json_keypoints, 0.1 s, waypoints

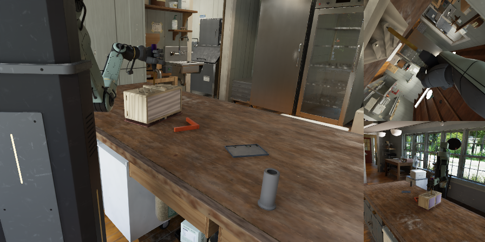R 724 -273 322, -9 -100 -4, 100 -8 -4, 0, tips 44 76 123, 27 50 77, 7 48 77, -13 45 71. Base. Camera -622 -312 425, 95 -3 -32, -3 -100 2
{"arm": {"points": [734.5, -153.1, 326.8, 714.1, -271.7, 322.2, 734.0, -273.4, 321.3], "thumb": [44.2, 76.1, 123.4], "index": [27.0, 49.7, 77.3], "middle": [6.9, 48.4, 77.3], "ring": [-12.7, 45.4, 70.7]}, "base": [0.0, 0.0, 0.000]}

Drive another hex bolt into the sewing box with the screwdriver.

{"arm": {"points": [734.3, -153.6, 318.0, 714.0, -272.3, 315.9, 733.9, -274.0, 315.0], "thumb": [43.2, 79.2, 121.0], "index": [28.0, 56.2, 69.8], "middle": [6.7, 52.4, 74.3], "ring": [-13.7, 46.4, 68.7]}}
